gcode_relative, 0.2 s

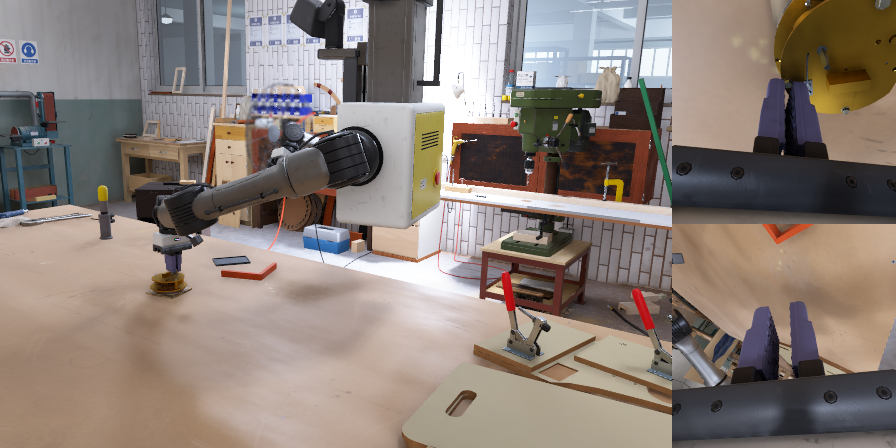R 489 -324 265, -7 60 -80, -34 -77 -54, 14. L 628 64 60, 1 0 -100, 35 94 0, 5. Base. Camera -440 1363 557, 39 -90 -22, -92 -40 1

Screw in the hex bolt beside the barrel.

T2 G91 G1 X-1.3 Y-2.1 Z0.0 A0.0 B0.0 C-11.3 S5.5
